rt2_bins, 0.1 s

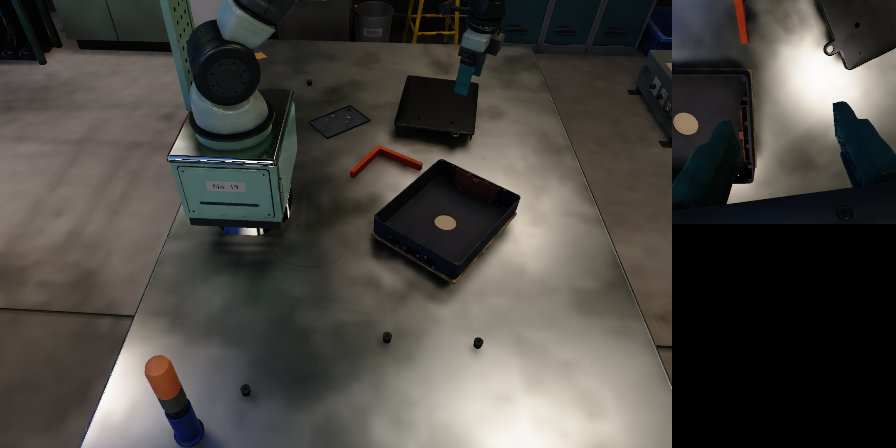R 480 176 249, -5 8 -100, 44 90 5, 74. Camera 266 -872 831, -5 70 -71, 100 7 -1

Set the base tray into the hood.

0 129 131 120 130 130 114 73
